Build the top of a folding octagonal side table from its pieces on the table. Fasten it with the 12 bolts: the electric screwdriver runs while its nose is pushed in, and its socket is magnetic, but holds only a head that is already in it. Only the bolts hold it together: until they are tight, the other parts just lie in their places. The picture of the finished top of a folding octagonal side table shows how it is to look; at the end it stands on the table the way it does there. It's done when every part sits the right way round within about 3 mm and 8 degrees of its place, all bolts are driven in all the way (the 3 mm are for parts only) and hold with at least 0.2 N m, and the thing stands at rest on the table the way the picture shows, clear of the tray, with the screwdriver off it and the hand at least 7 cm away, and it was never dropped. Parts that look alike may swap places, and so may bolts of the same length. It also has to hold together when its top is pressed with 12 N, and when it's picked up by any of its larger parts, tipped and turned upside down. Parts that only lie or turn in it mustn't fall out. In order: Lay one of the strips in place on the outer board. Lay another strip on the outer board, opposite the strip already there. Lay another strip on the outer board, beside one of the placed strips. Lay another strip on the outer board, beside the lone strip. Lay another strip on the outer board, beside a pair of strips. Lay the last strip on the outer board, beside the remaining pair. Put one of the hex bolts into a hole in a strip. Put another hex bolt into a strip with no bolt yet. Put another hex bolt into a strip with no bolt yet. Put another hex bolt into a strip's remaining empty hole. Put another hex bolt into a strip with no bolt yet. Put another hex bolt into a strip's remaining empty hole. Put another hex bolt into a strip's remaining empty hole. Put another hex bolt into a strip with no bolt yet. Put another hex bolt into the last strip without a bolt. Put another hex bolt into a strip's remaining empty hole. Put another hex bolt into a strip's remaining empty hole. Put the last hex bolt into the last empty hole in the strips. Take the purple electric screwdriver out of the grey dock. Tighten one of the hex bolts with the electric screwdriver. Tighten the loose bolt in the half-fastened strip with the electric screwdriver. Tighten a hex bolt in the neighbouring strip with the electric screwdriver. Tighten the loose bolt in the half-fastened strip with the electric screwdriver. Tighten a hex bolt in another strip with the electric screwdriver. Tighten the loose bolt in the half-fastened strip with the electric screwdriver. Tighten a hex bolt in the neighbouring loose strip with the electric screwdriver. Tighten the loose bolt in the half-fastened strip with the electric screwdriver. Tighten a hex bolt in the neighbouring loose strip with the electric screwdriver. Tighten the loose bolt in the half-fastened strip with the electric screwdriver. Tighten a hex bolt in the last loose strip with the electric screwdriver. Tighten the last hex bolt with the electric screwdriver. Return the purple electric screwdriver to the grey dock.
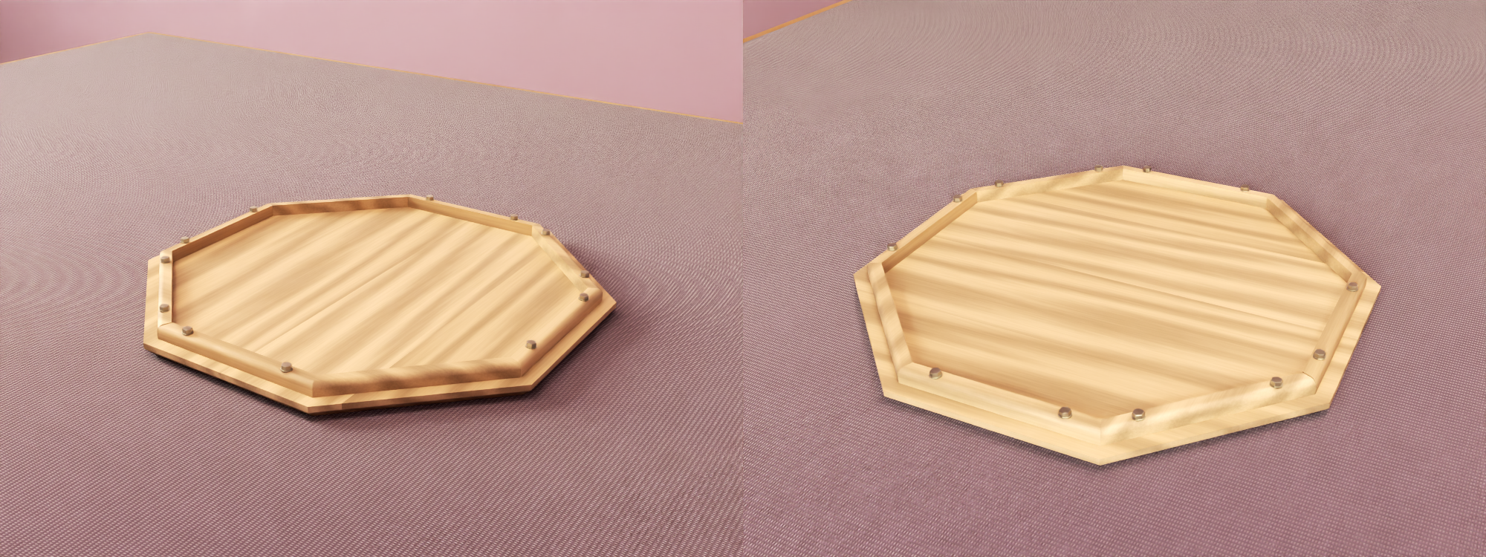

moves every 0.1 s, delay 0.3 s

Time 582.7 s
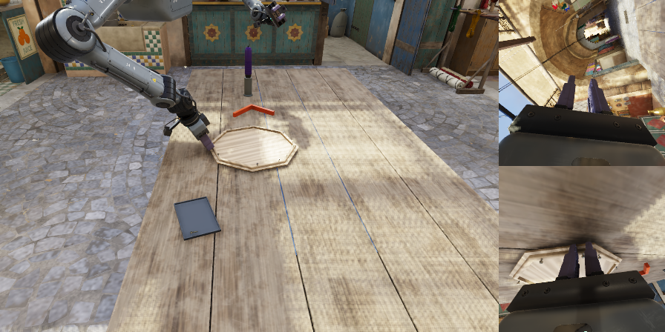C532 R468642512537589527450494587016e400534444 L532543605505479402563577487026e478513719

R503485495499496499500
R506483491498493497500
R508484485496490494504
R508486481495487493500
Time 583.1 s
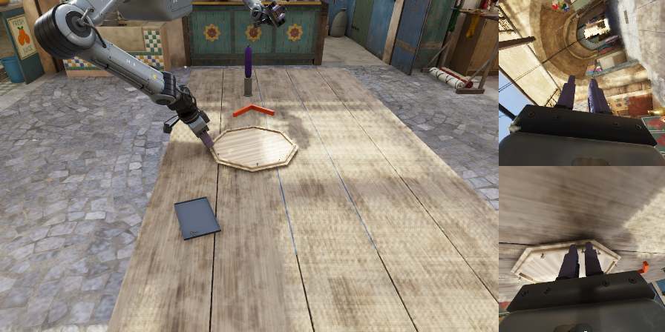C532 R468639511536589526449495586016e401532443 L532543605505479402563577487026e478513719

R508489478494485492500
R510491477494484492500
R510491477493484492500
R509492476493485491500
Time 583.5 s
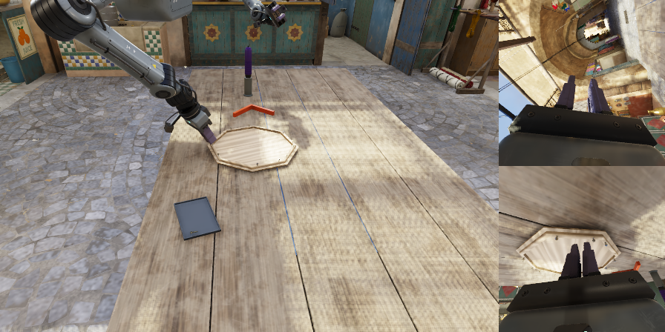C532 R471632504539588527435505576010e405521440 L532543605505479402563577487026e478513719

R507494475493485492500
R507495474493485492500
R508495474493486491500
R506497474493486491500
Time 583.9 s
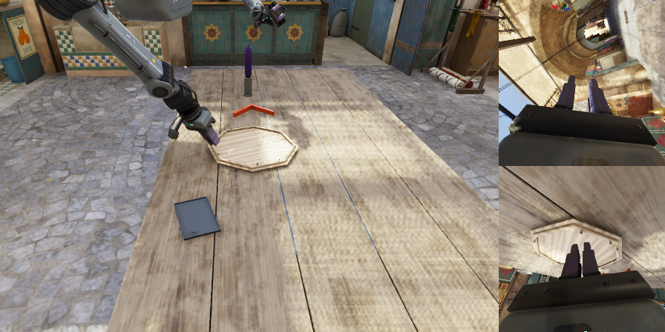C532 R475628493544585528421522557010e410510438 L532543605505479402563577487026e478513719

R505499474492486491500
R505499473491486491500
R503500473491486492500
R502501473491486492500
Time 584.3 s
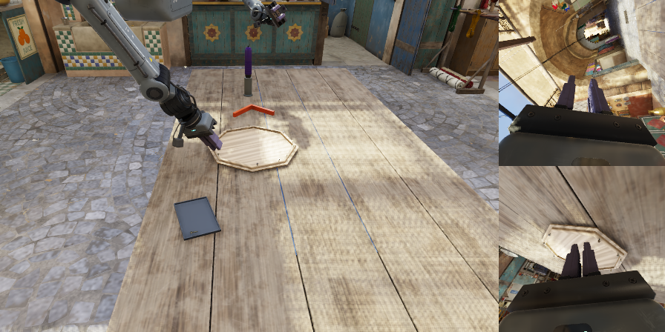C532 R478627482548582530414538534010e413503437 L532543605505479402563577487026e478513719

R502500474492486491500
R502500473491487491500
R501500472490487491500e504499500
R500501473491487491500
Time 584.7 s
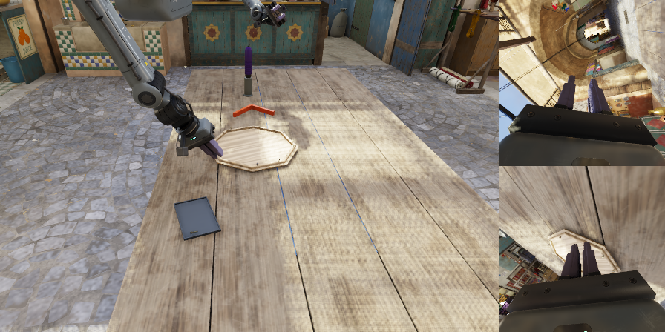C532 R480627470553580530415552509010e414500437 L532543605505479402563577487026e478513719

R499501473491487491500
R499501474490488491500
R498502474489488491500
R498501475489487491500
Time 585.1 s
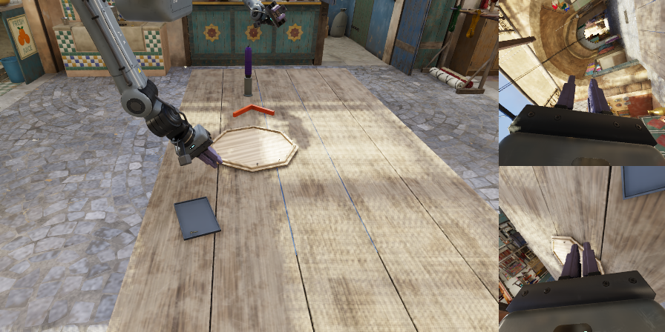C532 R480627458557576530424563484010e415499437 L532543605505479402563577487026e478513719

R497500475490488491500
R496500475489488492500
R495500476489488492500
R495500477489488491500
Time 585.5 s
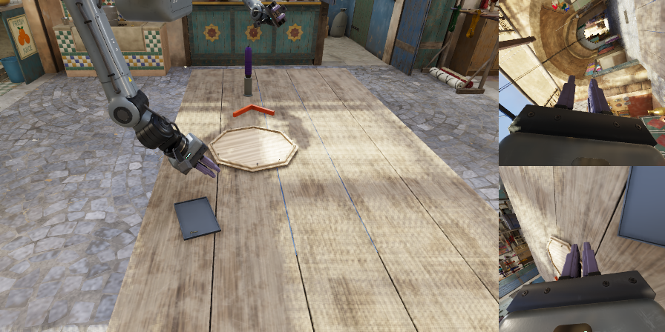C532 R479627446562573530439568459010e414501437 L532543605505479402563577487026e478513719

R494501478489489491500
R493501478488489491500
R492501478488489491500
R491502478488489492500
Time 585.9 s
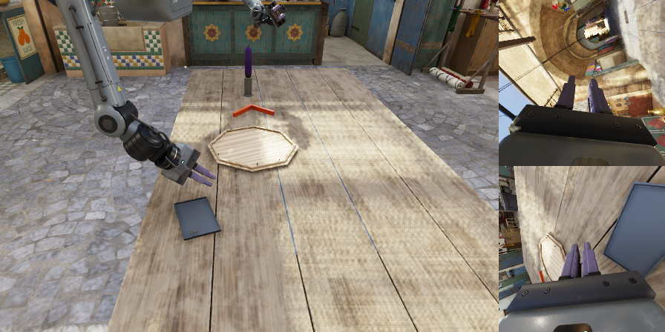C532 R477627435566569530458566438010e412505437 L532543605505479402563577487026e478513719

R491504478488489492500
R491505479488489492500
R489506480487489492500
R489506479487489492500
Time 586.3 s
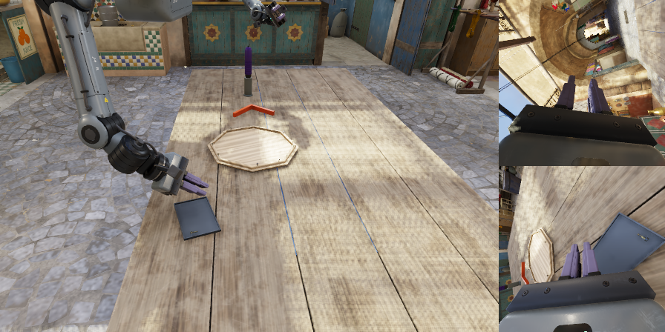C532 R473628425569566529478557421010e409510438 L532543605505479402563577487026e478513719

R489506479487489492500
R488507480487490491500
R487508481487490491500
R486509483487490492500
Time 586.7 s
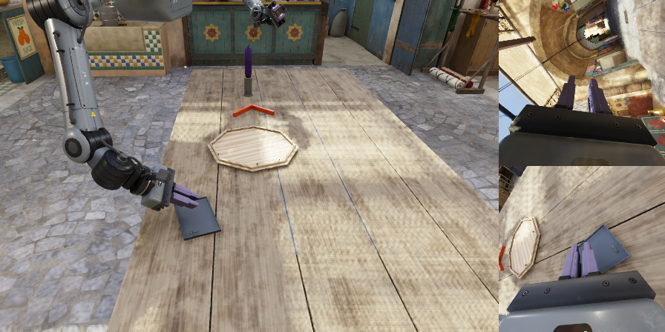C532 R469630416572563529500542409010e404519439 L532543605505479402563577487026e478513719

R488508483487490493500
R488509484487491493500
R488510486487491493500
R489511490489492494500
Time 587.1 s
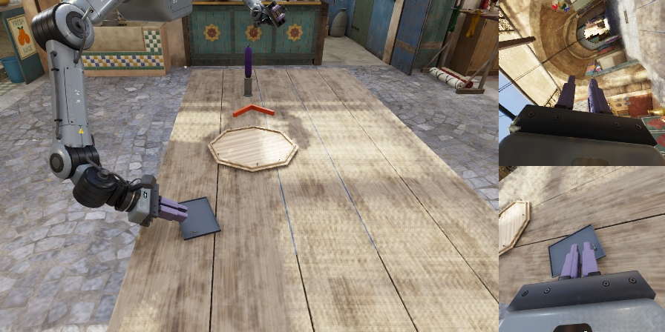C532 R463634408576559528519521404010e400531443 L532543605505479402563577487026e478513719

R492508493493495496500
R496505496496498498500
R498502498498499499500
hold
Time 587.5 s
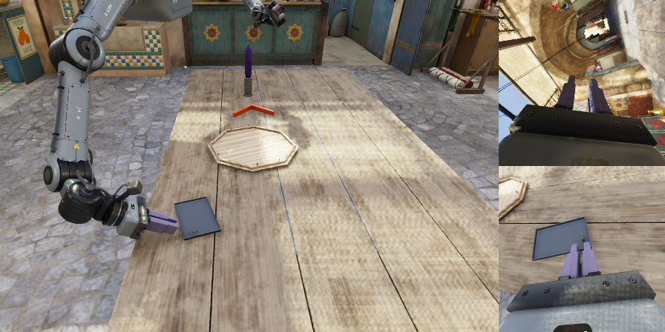C532 R458638402578556528533502406010e401545449 L532543605505479402563577487026e478513719

hold
R500500500
hold
hold
hold
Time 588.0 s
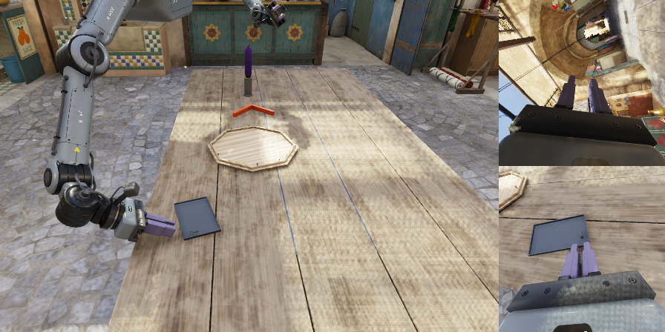C532 R457639401578556528534499406010e403549451 L532543605505479402563577487026e478513719

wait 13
R503501501
R507501502498499499500
R512501504497499498500
R516502506496499498500
R519502507495498498500
R519501507494498498500
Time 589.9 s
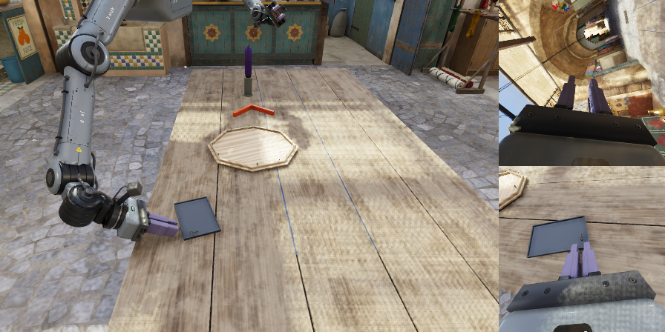C532 R459639402578556528535497406010e403548451 L532543605505479402563577487026e478513719

R516501506495499499500
R511502504497499499500
R506504502
R502506501
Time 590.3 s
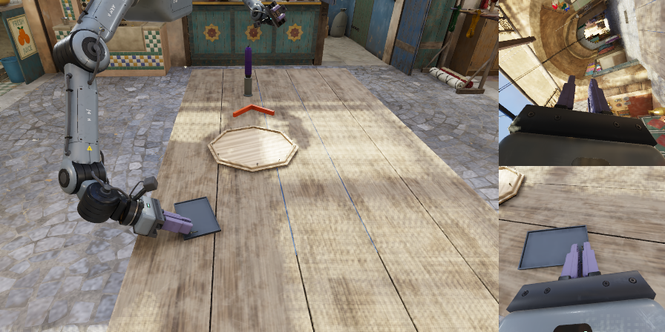C532 R467640405579555525537489408010e404545449 L532543605505479402563577487026e478513719

R500505501
R500503500499500500500
R500502499
R500501500
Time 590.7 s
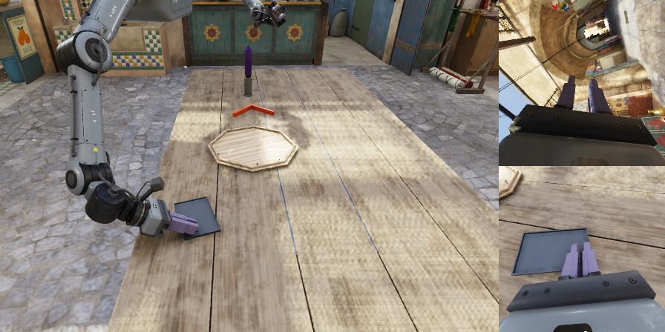C532 R470642406580555525538487408010e405546449 L532543605505479402563577487026e478513719

hold
R500500500500500500490
hold
hold
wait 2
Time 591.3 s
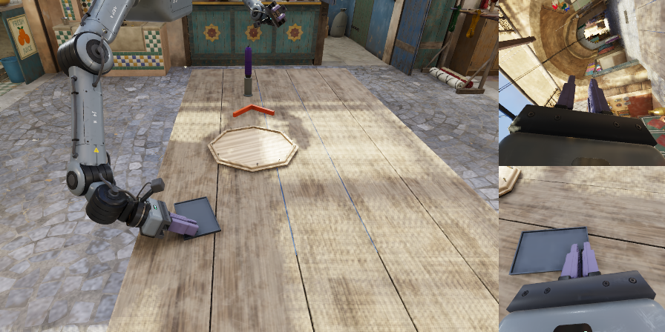C532 R470642406580555524538486408010e406547449 L532543605505479402563577487026e478513719

hold
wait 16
R500497500
R500493500
R506486502501500501500
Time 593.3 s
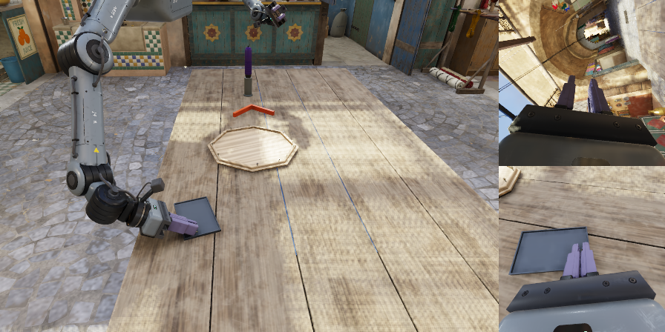C532 R470642406580555524538486408006e406547449 L532543605505479402563577487026e478513719

R514480506501502503500
R525479512501503505500
R534481518501504507500
R539484523501505508500
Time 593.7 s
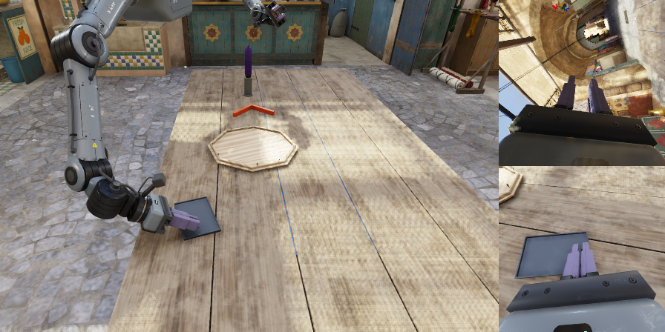C532 R472638407579556524537487408006e405542447 L531543605505479402563577487026e478513719

R540486525501505510500
R540486527502506510500
R539486528502506510500
R536488530501506511500
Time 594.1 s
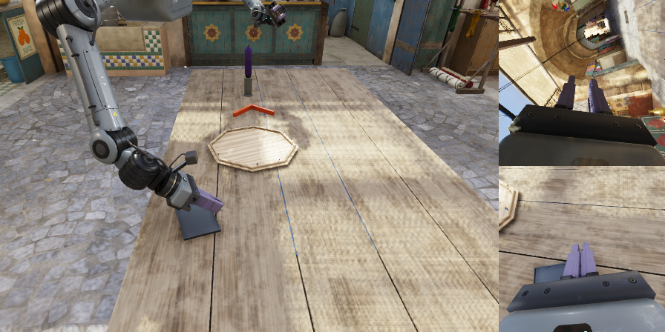C532 R487630415574564519531492405006e408521439 L532543605505479402563577487026e478513719

R535488533501506511500
R534488534502506511500
R534490536502507511500
R532493539502508512500
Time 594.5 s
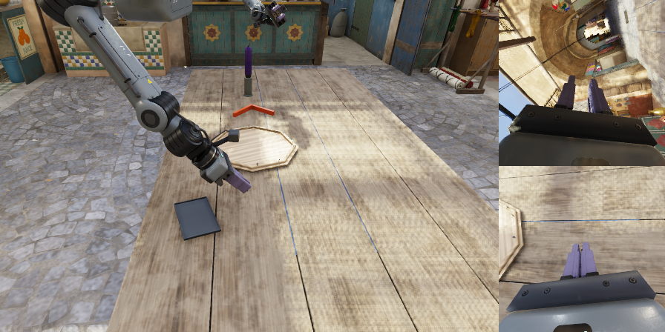C532 R504624428564575514523499403006e410513438 L532543605505479402563577487026e478513719

R528496542502508513500
R524498544502507514500
R521500545501508514500
R517500547501509514500
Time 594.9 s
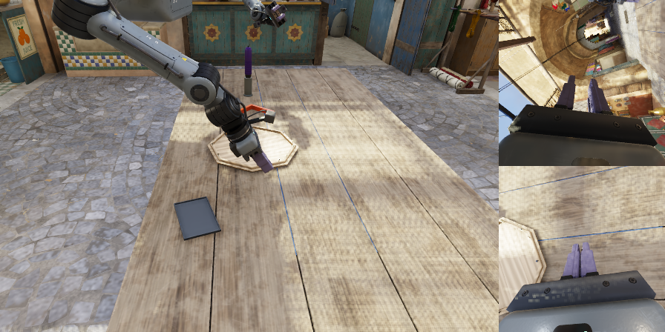C532 R518621445552585510511505401006e415519438 L532543605505479402563577487026e478513719

R512500549502509515500
R505500551502509516500
R498500553502509516500e545516521
R490501553502509516500e543504517
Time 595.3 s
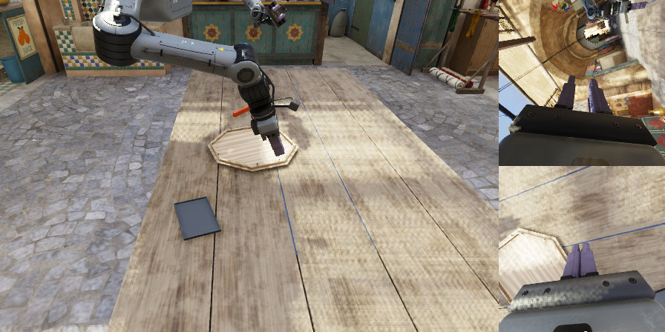C532 R526620465534594507498508400006e429535443 L532543605505479402563577487026e478513719

R484501552502509516500e541496515
R478501551503510516500e538489513
R474502550503510516500e536483512
R470505548502509516500e532484513
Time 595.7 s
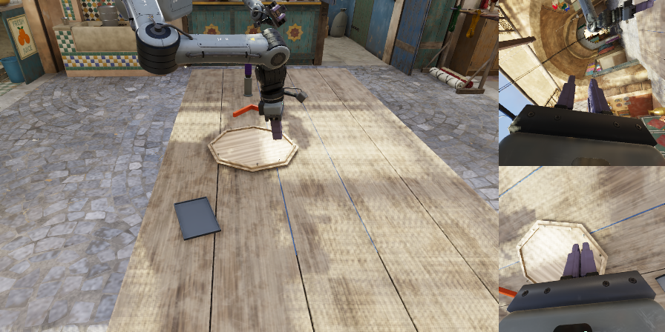C532 R524620488513599506482508402006e448542451 L532543605505479402563577487026e478513719

R466508546502509515500e527491514
R462511543502509514500e521495513
R460514540503508514500e518496512
R459515536503508514500e516496512
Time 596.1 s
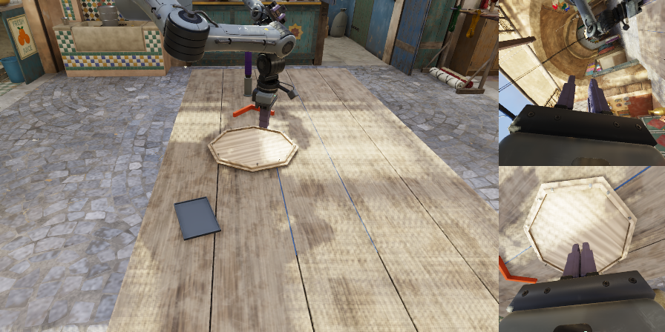C532 R513620510492599508467505406006e464536457 L532543605505479402563577487026e478513719

R458517533502508514500e514497512
R460518530502508512500e513498512
R463518528502507511500e513498512
R472514520502505508500
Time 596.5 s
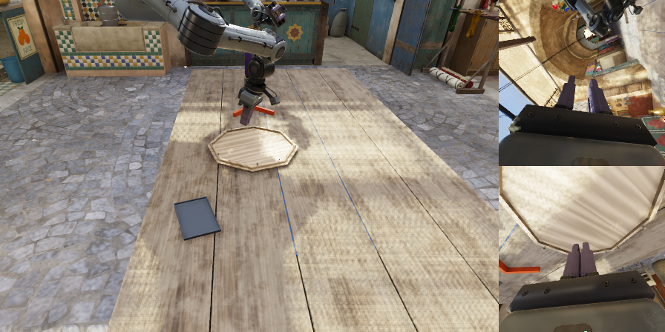C532 R495627527473595513454499411006e473534463 L532543605505479402563577487026e478513719

R483509512501503505500
R491506505501502503500
R497503502e501500501
R499501500
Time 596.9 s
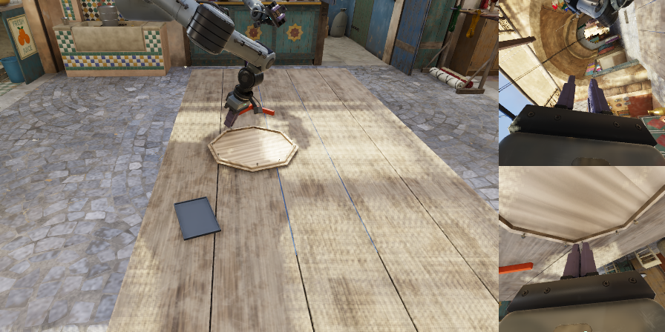C532 R480633538461590518447494415006e478534468 L532543605505479402563577487026e478513719

R500500500500500500500
hold
hold
hold
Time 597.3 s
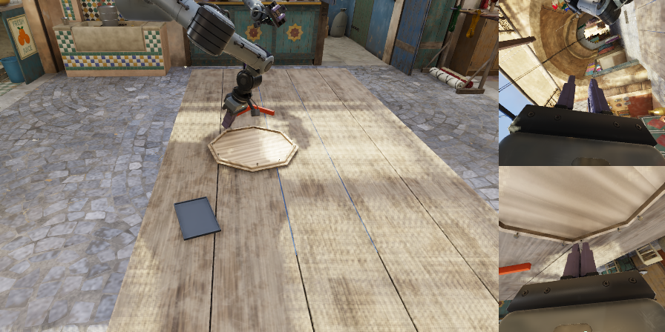C532 R479635539459589519446494416006e478535468 L532543605505479402563577487026e478513719

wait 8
R500502500
R500504499
R500505499
R500505500
R500505500
R500506499
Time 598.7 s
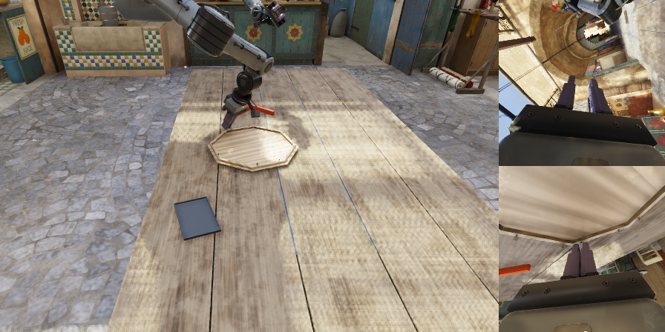C532 R479636538459589519446494416006e478535469 L532543605505479402563577487026e478513719

R500506499
R500504499
R501503500
R501503500
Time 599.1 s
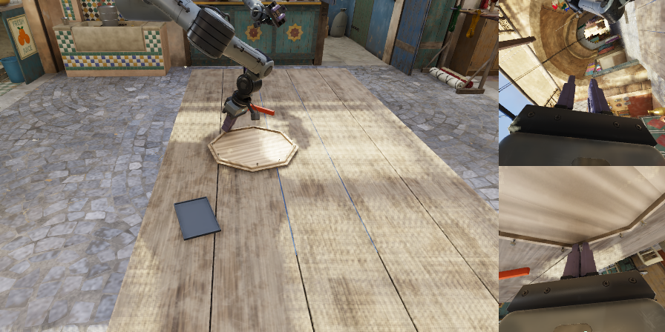C532 R479638538459589519446493416006e478537469 L532543605505479402563577487026e478513719

hold
hold
R500501500
hold
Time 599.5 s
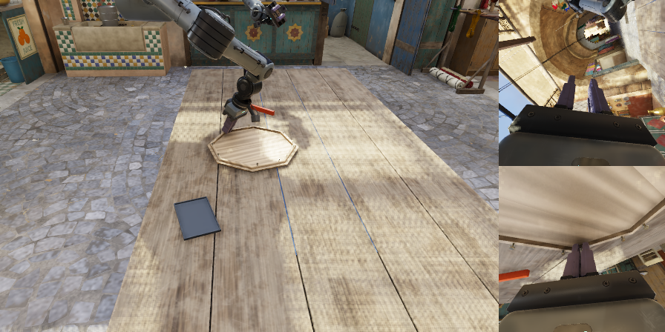C532 R479640538459589519446494416006e478537470 L532543605505479402563577487026e478513719

R500500500
hold
hold
hold
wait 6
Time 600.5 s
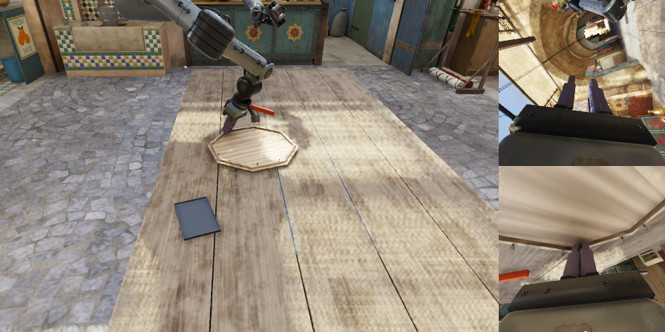C532 R479640538459589519446494416006e478538470 L532543605505479402563577487026e478513719

R500501500500500501500
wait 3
R500500499
hold
hold
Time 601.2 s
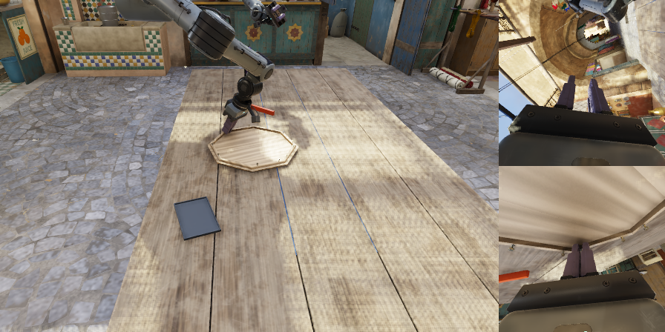C532 R479640538458589519446493416006e478538470 L532543605505479402563577487026e478513719

R500500501
hold
hold
R499501500
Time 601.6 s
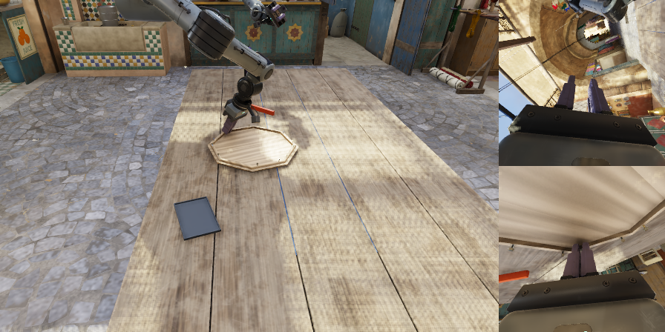C532 R479640538459589519446493416006e478538470 L532543605505479402563577487026e478513719

hold
R500500500
hold
hold
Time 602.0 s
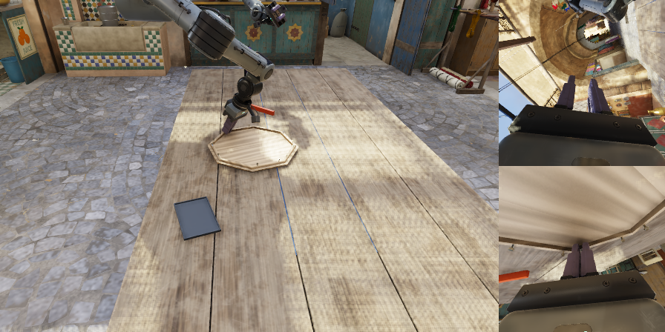C532 R479640538459589519446493416006e478538470 L532543605505479402563577487026e478513719

hold
R500501500
hold
R500501500
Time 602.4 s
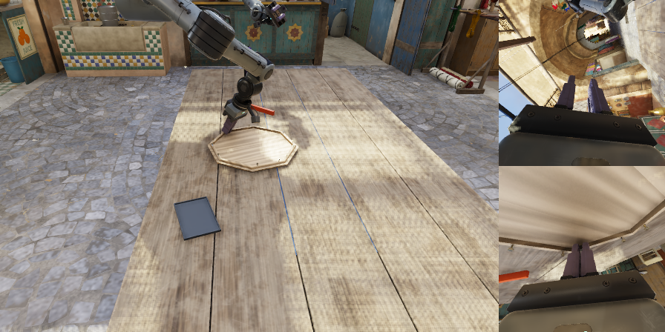C532 R479640538459589519446493416006e478538470 L532543605505479402563577487026e478513719

R501501500
R500502500
R500503500
R500503500
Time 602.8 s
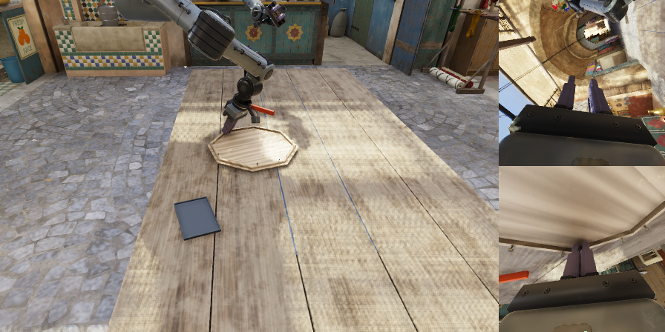C532 R479641538459589519446493416006e478538470 L532543605505479402563577487026e478513719

R500502500500500500514
R500501500500500500510
hold
hold
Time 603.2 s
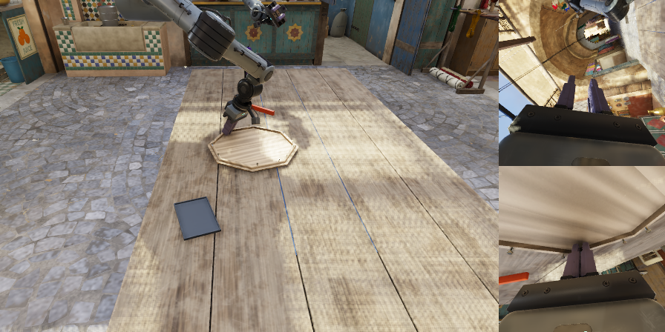C532 R479642538458589519446493416006e478539471 L532543605505479402563577487026e478513719

hold
hold
hold
hold
